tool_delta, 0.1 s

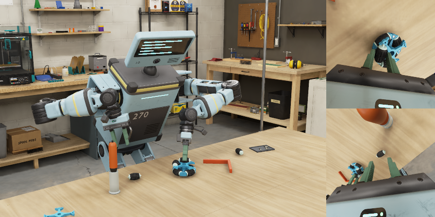R -185 525 1649, 22 97 -4, -97 22 11, 39. L 96 648 1786, -9 94 -34, -10 -35 -93, 32. Base. Camera 707, 0 22 98, 100 1 0

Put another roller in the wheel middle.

R500500500500500500500 L500499503500500500468
